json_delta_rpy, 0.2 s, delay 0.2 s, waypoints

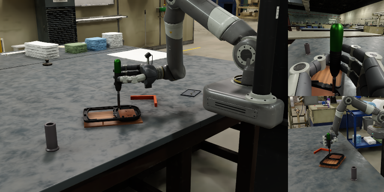R 618 156 172, 36 93 -1, 93 -36 -1, 24, tips 0 -26 175, 30 21 178, 0 21 178, -30 22 178. Base. Camera -533 1065 542, 70 -64 -30, -68 -73 -1

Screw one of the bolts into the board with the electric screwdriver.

{"arm": {"position": {"x": 0.4, "y": -0.3, "z": -1.9}, "grip": 0.06, "thumb": {"thumb_x": 0.0, "thumb_y": 22.1, "thumb_z": -8.2}, "index": {"index_x": 0.0, "index_y": -11.6, "index_z": -3.9}, "middle": {"middle_x": 0.0, "middle_y": -12.8, "middle_z": -4.1}, "ring": {"ring_x": 0.0, "ring_y": -12.3, "ring_z": -4.2}}, "base": {"forward": 0.1, "left": 0.0, "turn_left": 0.0}}
